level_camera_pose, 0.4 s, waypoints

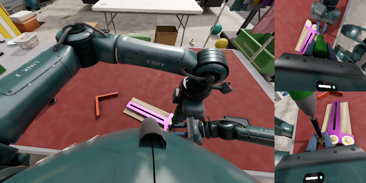R 158 523 193, -87 46 16, 18 0 98, 25. L 152 361 193, 0 100 1, -18 1 -98, 37. Base. Camera 1323, 0 78 63, 100 0 0
R539631298413546516518500598025 L538590298500600501482501402037 B500500500

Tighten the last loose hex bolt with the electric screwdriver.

R540632298413547516518500598025 L538592298499600500482500402015
